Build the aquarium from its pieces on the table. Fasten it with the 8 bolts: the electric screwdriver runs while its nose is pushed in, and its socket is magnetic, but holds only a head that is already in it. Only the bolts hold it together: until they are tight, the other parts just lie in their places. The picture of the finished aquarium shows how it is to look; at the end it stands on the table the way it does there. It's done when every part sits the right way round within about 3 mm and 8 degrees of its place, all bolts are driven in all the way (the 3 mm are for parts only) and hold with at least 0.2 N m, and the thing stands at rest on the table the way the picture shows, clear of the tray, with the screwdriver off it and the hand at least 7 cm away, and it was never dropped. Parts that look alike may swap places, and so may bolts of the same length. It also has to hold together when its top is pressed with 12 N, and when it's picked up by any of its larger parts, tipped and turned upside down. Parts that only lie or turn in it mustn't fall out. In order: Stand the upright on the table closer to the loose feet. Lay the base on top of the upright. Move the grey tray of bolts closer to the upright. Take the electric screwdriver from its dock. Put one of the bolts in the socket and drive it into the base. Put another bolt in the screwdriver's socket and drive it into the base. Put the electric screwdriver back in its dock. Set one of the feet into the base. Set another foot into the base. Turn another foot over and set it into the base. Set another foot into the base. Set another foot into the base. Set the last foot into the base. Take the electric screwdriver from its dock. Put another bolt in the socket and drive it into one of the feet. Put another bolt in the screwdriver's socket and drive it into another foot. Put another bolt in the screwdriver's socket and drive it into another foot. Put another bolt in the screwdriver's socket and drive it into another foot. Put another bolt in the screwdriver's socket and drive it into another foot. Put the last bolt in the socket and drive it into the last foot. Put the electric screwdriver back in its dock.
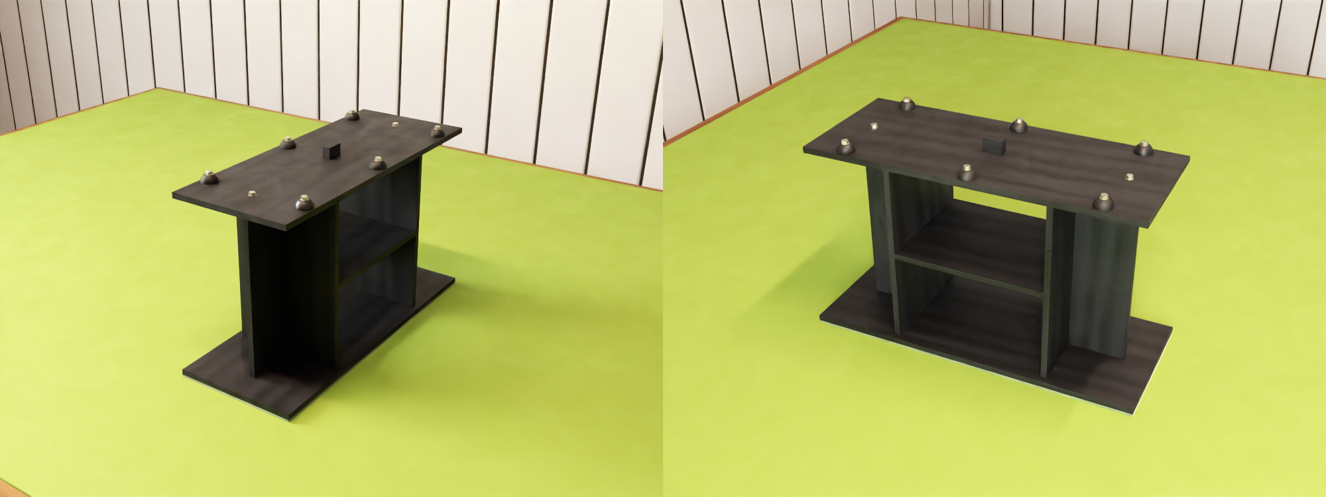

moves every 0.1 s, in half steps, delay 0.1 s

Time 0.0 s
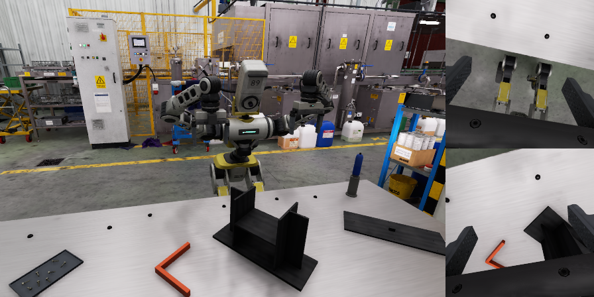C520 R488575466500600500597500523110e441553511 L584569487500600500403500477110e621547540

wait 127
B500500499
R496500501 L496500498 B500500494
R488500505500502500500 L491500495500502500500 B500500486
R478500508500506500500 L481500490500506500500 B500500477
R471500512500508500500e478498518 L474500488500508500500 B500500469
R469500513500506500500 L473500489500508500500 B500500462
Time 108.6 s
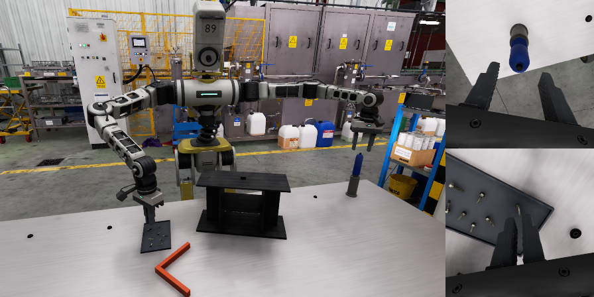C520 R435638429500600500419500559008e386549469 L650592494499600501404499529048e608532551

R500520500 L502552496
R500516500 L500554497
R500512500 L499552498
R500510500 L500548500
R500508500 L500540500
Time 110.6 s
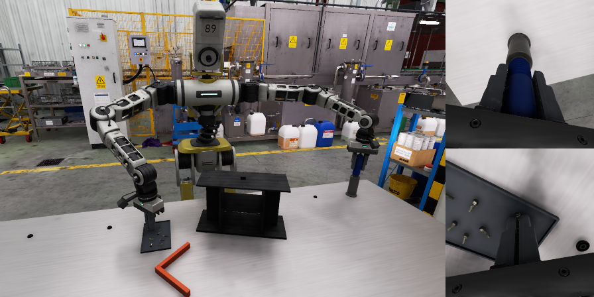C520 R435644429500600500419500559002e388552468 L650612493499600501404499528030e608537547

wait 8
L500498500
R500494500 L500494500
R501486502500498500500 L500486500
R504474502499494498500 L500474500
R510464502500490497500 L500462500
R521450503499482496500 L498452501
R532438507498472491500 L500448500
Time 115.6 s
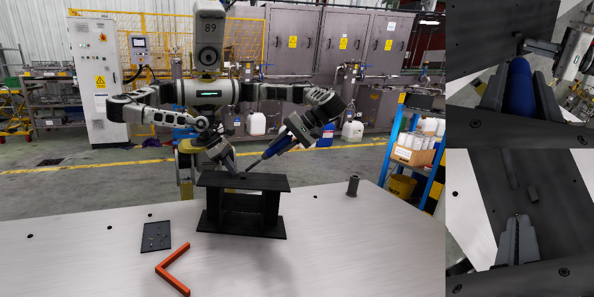C520 R512596445557581484474500403002e409540458 L541569436431570518433429521030e582531498

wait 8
L498500501
L494500502
L488500505
L482500507
L481502508
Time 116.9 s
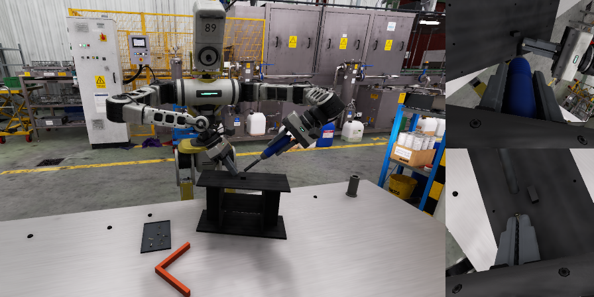C520 R512596445557581484474500403002e409540458 L539569437431570518433429521030e583531499

L484502506e504494505
L490502503
R498504501 L493502501
L496504501
L496504501
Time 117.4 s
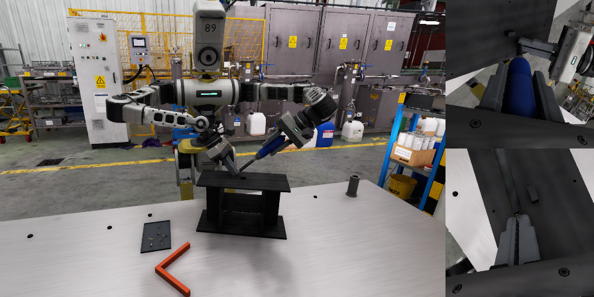C520 R512596445557581484474500403002e409540458 L536570438431570518433429521030e583530499

hold
L498502501
L496504501
L494506502
L491508502
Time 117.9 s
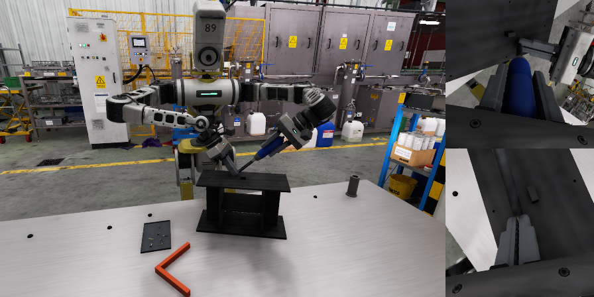C520 R512596445557581484474500403002e409540458 L535571438431570518433429521030e584531499

L490510503
L488510502
L491510502
hold
L493510501499500498500
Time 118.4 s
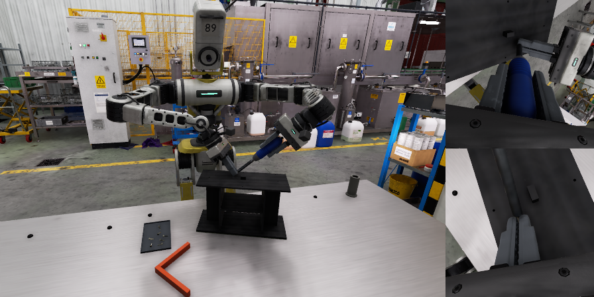C520 R511596446557581484474500403002e409540458 L535572439431570519433429520030e584531499

L494506499
hold
L497502500
L499502498
hold
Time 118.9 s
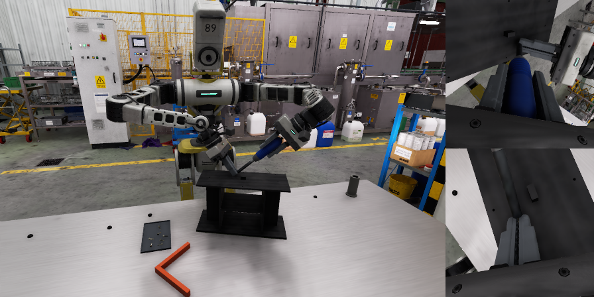C520 R511596446557581484474500403002e409540458 L534572439431570518433429521030e584531499

L497502500
hold
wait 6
R503502500
R503500500500500500514
R503500500500500500512
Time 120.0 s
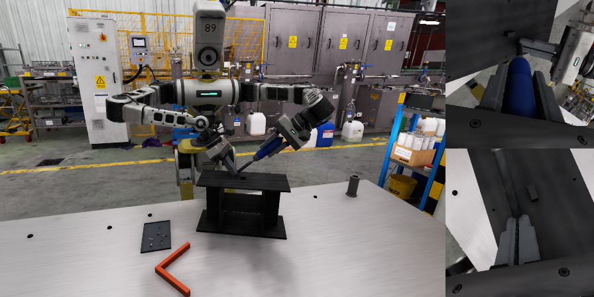C520 R511596446556581484474500403002e409540458 L534572439431570518433429521030e584531500

hold
hold
L502498499
L506492498
L512486495
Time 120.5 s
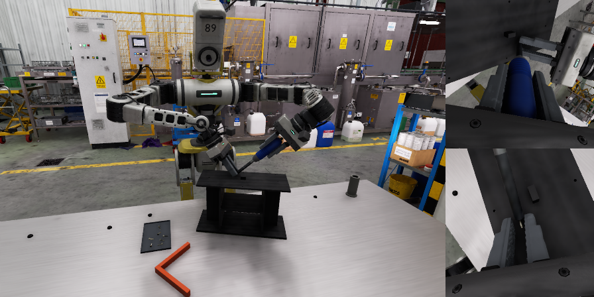C520 R512596446556581484474500403014e409540458 L535572438431570518433429521030e584531499

L515482496
L513484497
L509490498
hold
hold
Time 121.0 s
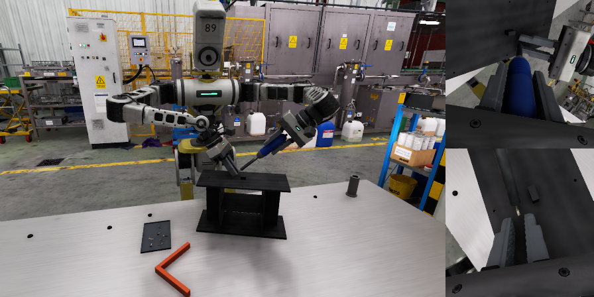C520 R512596446556581484474500403014e409540458 L537569438431570518433429521030e583530499

L500498500
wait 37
R500498500 L503496500
R498494501 L504494499
R493486501 L503488497499500498500
R486478499503502500500 L495480497498500494500
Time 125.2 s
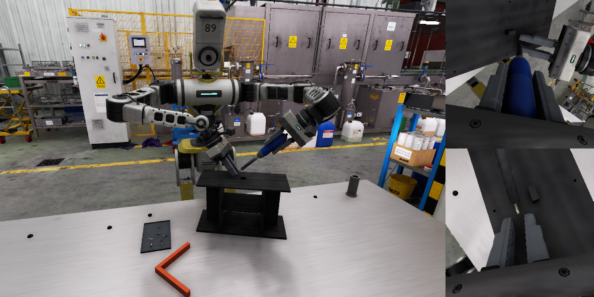C520 R511595446556581485474500403014e409540458 L538568437431570518433429521030e583530499

R475474495507508502500 L483474498497500490500
R458472491511516504500 L469468500496500483500
R442470483518524506500 L453464503494500477500e485452497
R427474478525532508500 L434462505493500472500
R416480474526538509500e451478520 L424464506493500470500
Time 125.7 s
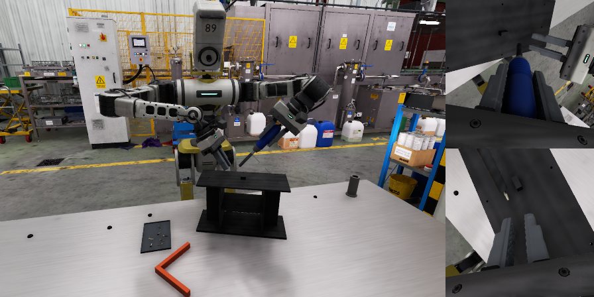C520 R500588443551585486460509409014e399535461 L530560437444582515422442524030e579519498

R412490469527544511500 L419470505492500468500
R413506471529548513500 L416482505490500466500
R419524471529550513500 L413492505490500466500
R426540473527550514500 L413500505490500466500
R434560477524550516500 L416508505490500469500e411464480
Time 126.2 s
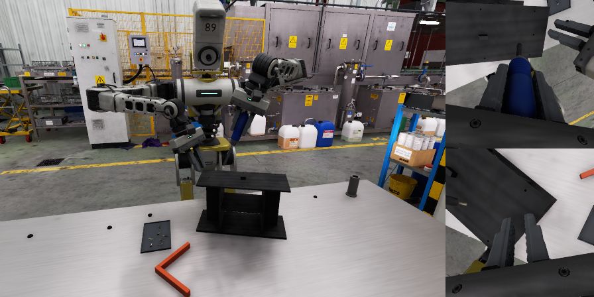C520 R477589435536593490423524440014e389534465 L506555439474596507408473528030e562506492

R441574479521552516500e497512503 L423512504491500471500
R443584482518552516500 L436512504492500475500e420482488
R443586482516552516500e502522499 L450510505495500481500
R445588484516554516500 L467508504497500487500e455502496
R448578481513554515500 L481500503496500493500
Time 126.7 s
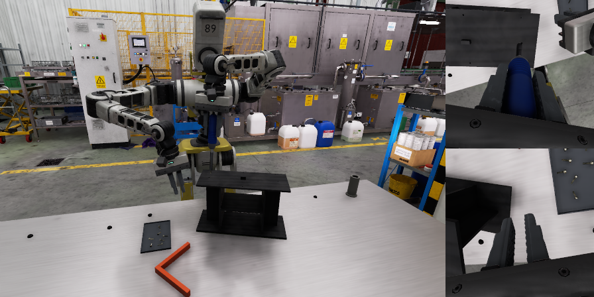C520 R460611429518598495402518490014e389539465 L488559440498600500404498529030e542502489

R447582487511552517500
R452580486508548516500 L498502501
R459564485506540513500
R467550488505530512500 L500498500
R478534492502520509500
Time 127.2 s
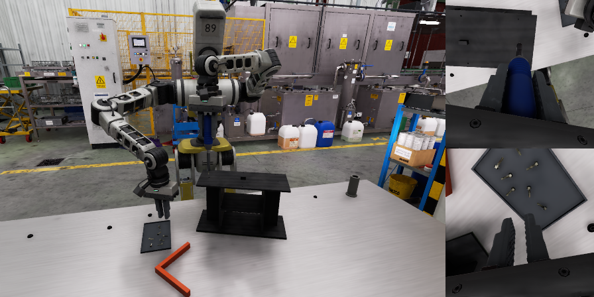C520 R447632425503600500406503535014e393547464 L487559440500600499404500529030e541501489

R486520496499512506500
hold
R500500500500502500500
hold
R500500500
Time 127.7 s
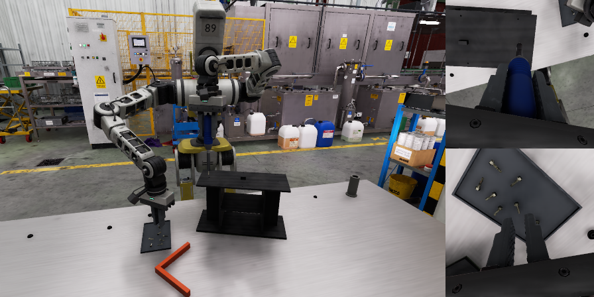C520 R444635424500600500410500543014e394548464 L487559440500600499404500529030e541501489

hold
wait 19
R500504500 L500502503
R500512500500500500496 L501504504
R500518500 L501506504
R502522499 L501508504
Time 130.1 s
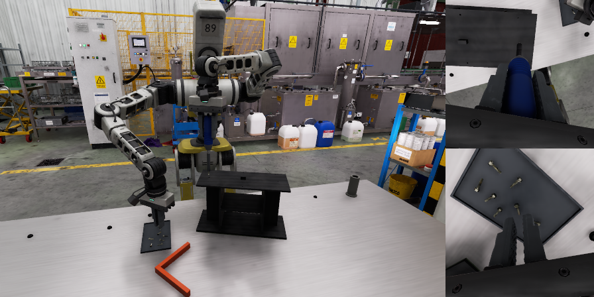C520 R444638424500600500410500543009e395549464 L487560441500600499404500529030e542501489

R501522502 L501508504
R500520500 L500506503
R500516500 L498504501
R501512502 L500502500
R500510500
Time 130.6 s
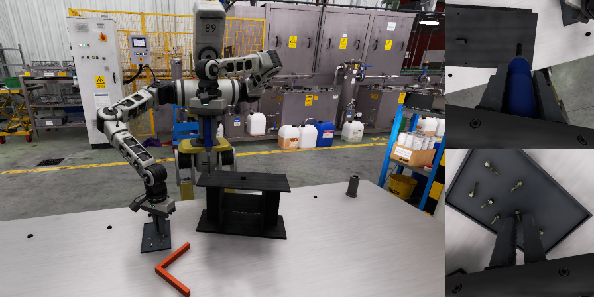C520 R445643424500600500409500542009e396552464 L487562441500600499404500529030e542502488

R500508500 L501500502
R500506500 L500504500
L500506500
R500502500
hold
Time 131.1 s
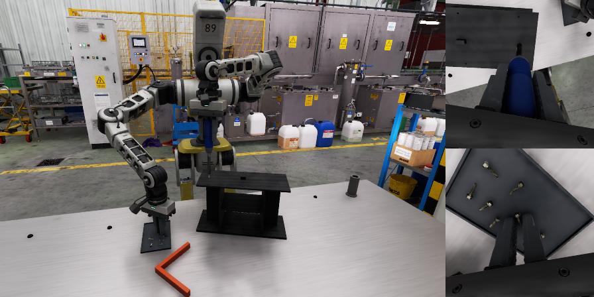C520 R445644424500600500409500542009e397553464 L487563441500600499404500529030e542503488

hold
R500500500500500500490
hold
hold
hold
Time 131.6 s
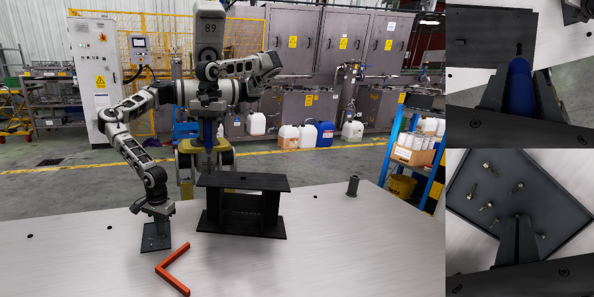C520 R445644424500600500409500542002e397553464 L487563441500600499404500529030e542503488

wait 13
R500494500 L500500500
R500488500 L500502500
R503480500502504499500 L500504500
R504470502503510497500 L500506500
R508460501503522495500 L500506500
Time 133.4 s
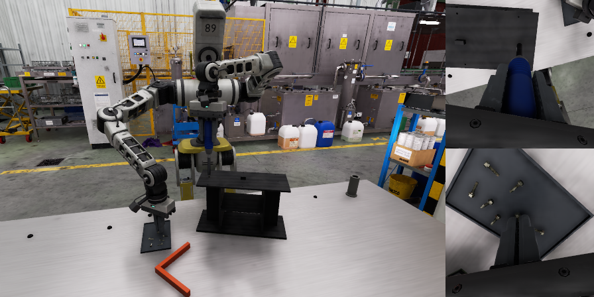C520 R445641424500600501411500545002e395551464 L487564441500600499404500529030e542503488

R514454501506534492500 L500508500
R521450503511546491500 L500508500
R527448504515558490500e497480497 L500512500
R528450503518566490500 L500512500
R530450501521570491500
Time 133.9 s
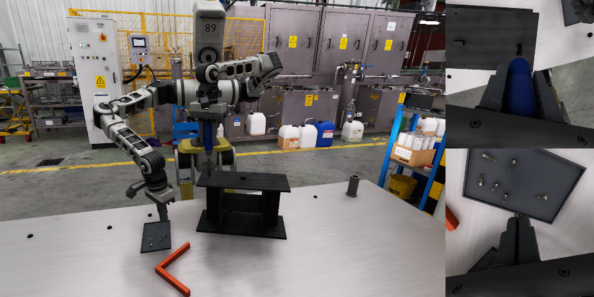C520 R450627425510599508437500578002e393546464 L487565441500600499404500529030e543504488

R531450503525570492500 L500510500
R531450503528570493500e505486496
R533448502529570494500
R533448502531570497500 L500510500
R532450504534568500500
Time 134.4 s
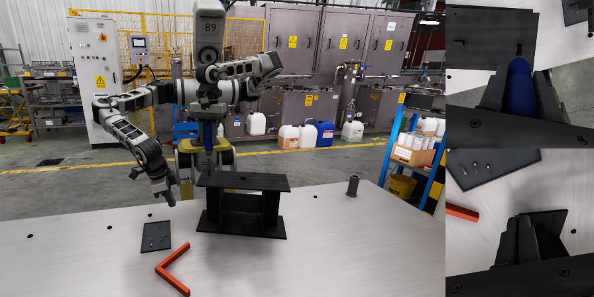C520 R459613426526595520499480598002e394543463 L487565441500600499404500529030e543503488

R534448503534566500500
R533446502537566501500e509482492 L500510500
R533448502539566504500
R533448502542564507500 L499510498
R533448502544562505500
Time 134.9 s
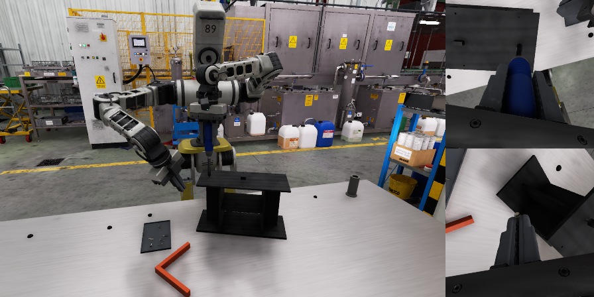C520 R468598427540586530556450567002e397539461 L487565441500600499404500529030e542504488

R534456503545560507500
R538464502549558509500e521490491
R544474503550556510500 L500512500e500498500
R549484503551554512500
R552496503553552513500
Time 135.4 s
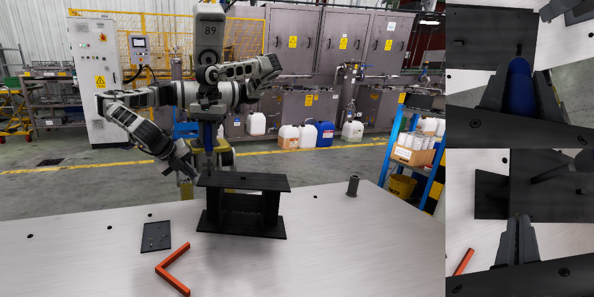C520 R479588428554574541581441501002e404537459 L487565441500600499404500529030e542503488

R555508501554552515500
R558508501555550516500e540538492
R557508502558546517500e543550495
R552512501555540516500
R548514502550536516500e543538501 L499510498
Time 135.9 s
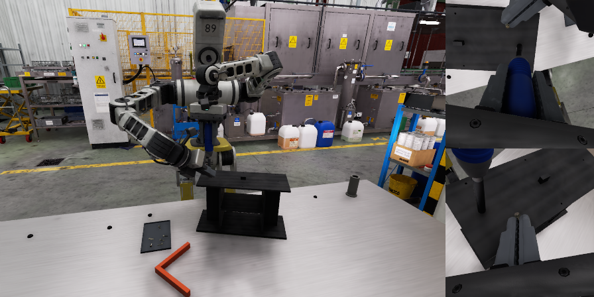C520 R494589429564559549573471438002e416546457 L487566441500600499404500529030e542504488

R538514502540528514500
R527516501529520510500e528530503
R517516499518512506500 L500512500
R509518498510506502500
R503516500504502502500
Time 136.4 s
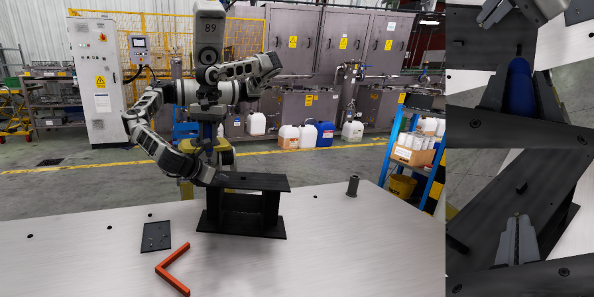C520 R503593429569550552560499420002e423553458 L487566441500600499404500529030e542503488

R500514500
R502510499
R502508499 L499510498
L499512498
hold
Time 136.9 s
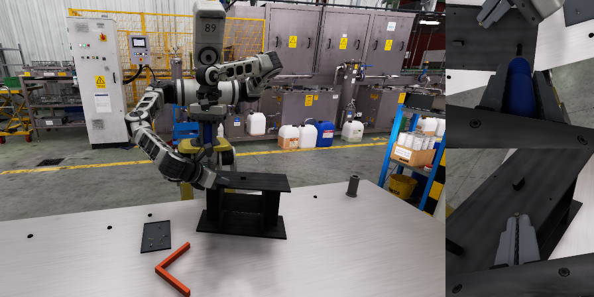C520 R503595429569550552560500420002e424554458 L487566441500600499404501529030e542503488

hold
hold
hold
hold
hold
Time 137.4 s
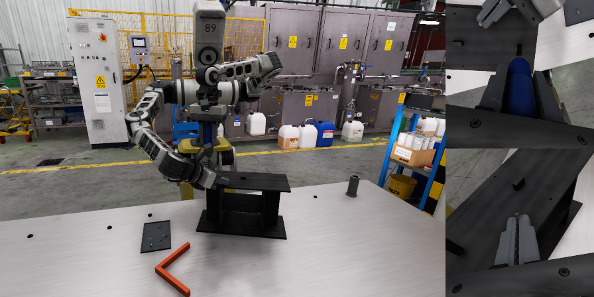C520 R503595429569550552560500420002e424554458 L487566441500600499404501529030e542503488

hold
hold
hold
hold
hold
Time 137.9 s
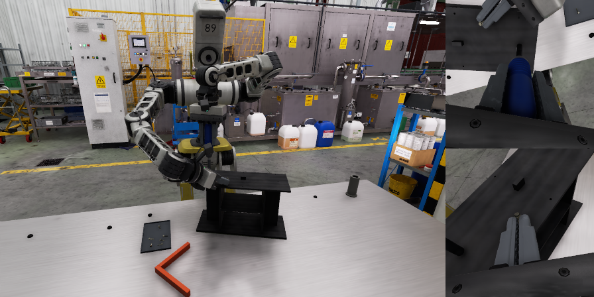C520 R503595429569550552560500420002e424554458 L487566441500600499404501529030e542503488

L499504498
L499498498
L500498500
hold
hold
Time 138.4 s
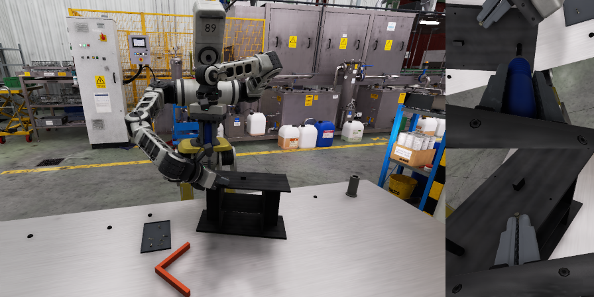C520 R503595429569550552560500420002e424554458 L487566441500600499404501529030e542503488

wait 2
L499502498
L499504498
L499506498
L500510500
L500510500
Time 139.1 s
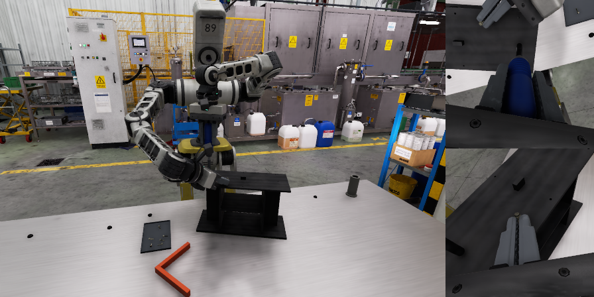C520 R503595429569550552560500420002e424554458 L487566441500600499404501529030e542503488

L499510498
hold
hold
hold
L500510500
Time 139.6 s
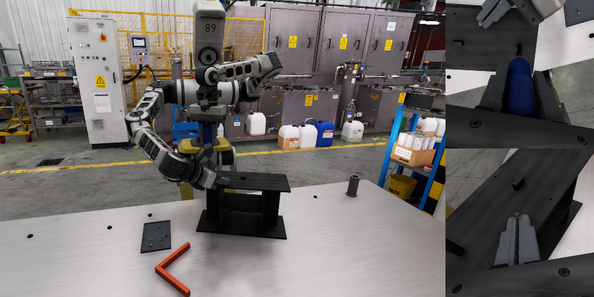C520 R503595429569550552560500420002e424554458 L487566441500600499404501528030e542504488

hold
hold
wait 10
L499504498
L499498498
L500496500
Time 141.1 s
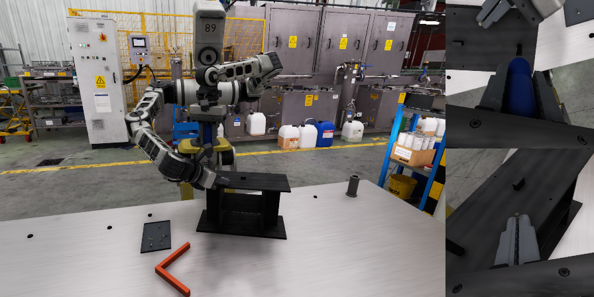C520 R503595429569550552560500420002e424554458 L487566441500600499404501529030e542503488

hold
hold
hold
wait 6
L499496498
L500490500
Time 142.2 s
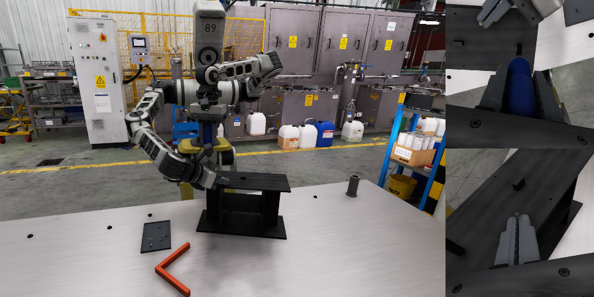C520 R503595429569550552560500420002e424554458 L487566441500600499404501529030e542503488

L500478500
L502466499
L510464497497500503500
L522466495495500507500
L539472494492500512500
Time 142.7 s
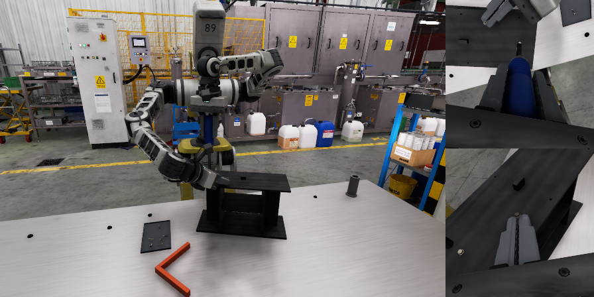C520 R503595429569550552560500420002e424554458 L489558441497600497404499529030e546501490

L552478491490500516500e570490525
L567490486485500520500
L577500486482500523500
L575502487485500523500
L564502489487500519500
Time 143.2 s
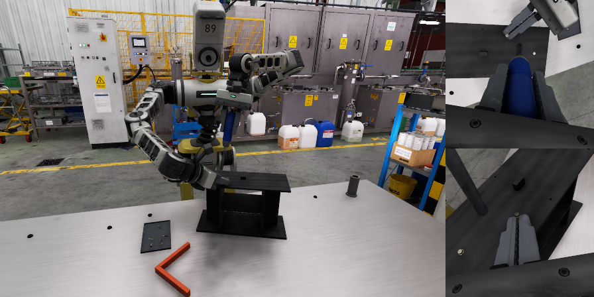C520 R503595429569550552560500420002e424554458 L507556438478596483406484530030e570503498

L544502490490500513500
L529502494494500508500e532508520
L516502497497500505500
hold
hold
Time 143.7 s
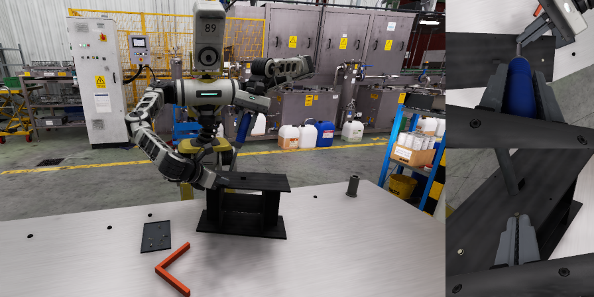C520 R503595429569550552560500420002e424554458 L515556437471593478407478531030e579506503

hold
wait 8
L500500500
L499506498
L496512498
L494516499
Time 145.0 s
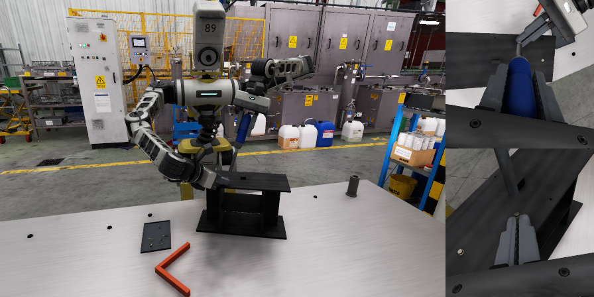C520 R503595429569550552560500420002e424554458 L514557436471593478407479531030e578506502

L493518501
L494516499
L499510498
L500506497
L500504497
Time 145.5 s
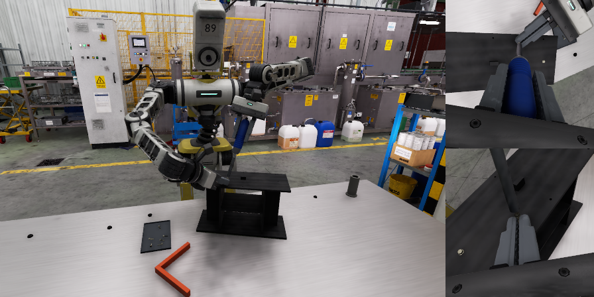C520 R503595429569550552560500420002e424554458 L513561436471593478407479531030e578508501

L499502498
L499504498
L497506497
L497508497
L497508497
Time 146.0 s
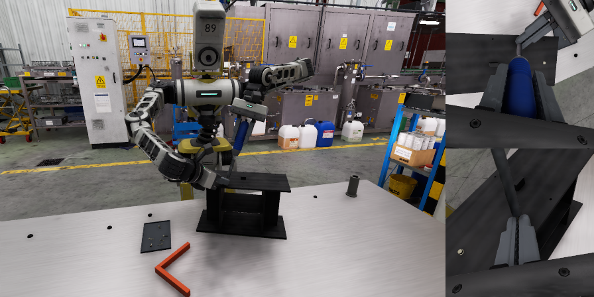C520 R503595429569550552560500420002e424554458 L512563436471593478407479531030e578508501

L497512497
L496512495
R500506500
L499508498
L500506500
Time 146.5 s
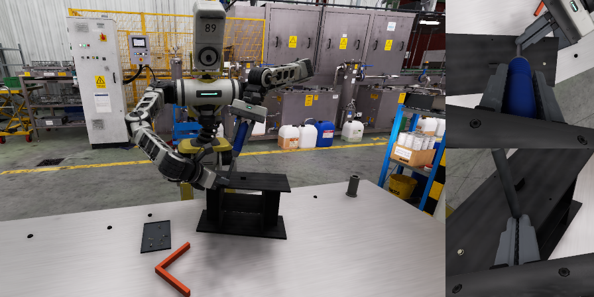C520 R503595429569550552560500420002e424554458 L512563436471593478407478531030e578509500

L500504500
L500504500
hold
hold
hold
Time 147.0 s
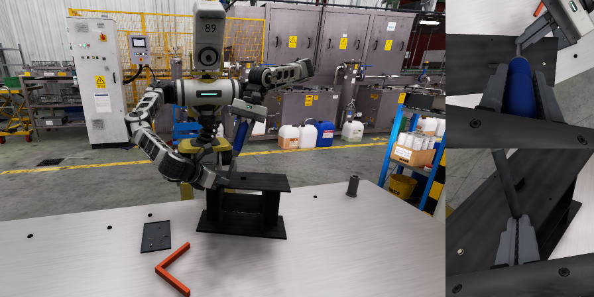C520 R503595429569550552560500420001e424554458 L512563436471593477407478531030e578509501

hold
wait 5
R500502500
R500502500500500500514
R500502500500500500513
hold
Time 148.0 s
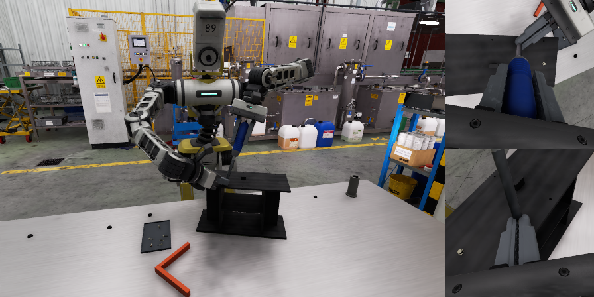C520 R503595429570550552560500420015e424554458 L512564436471593478407478531030e578509500

hold
L503494500
L504486502
L507478505e503486510
L507476505
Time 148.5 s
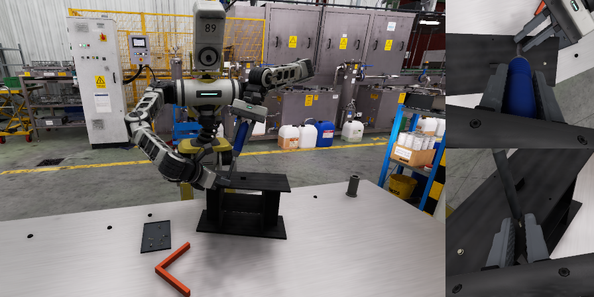C520 R503595429569550552560500420014e424554458 L513562436471593478407478531030e578507501

L505482503
L504490502
hold
hold
hold
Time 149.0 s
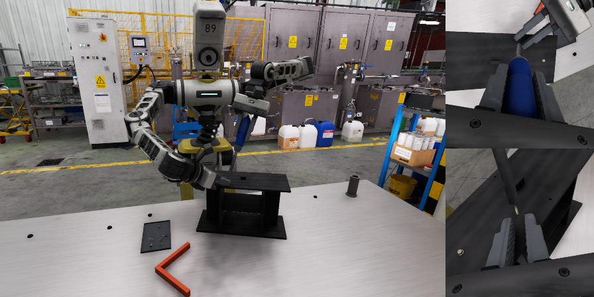C520 R503595429569550552560500420014e424554458 L514559437471593478407478531030e578506502

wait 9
L501494502
L504488502
L514482501500500497500
L526476500503500495500
L540472498508500491500
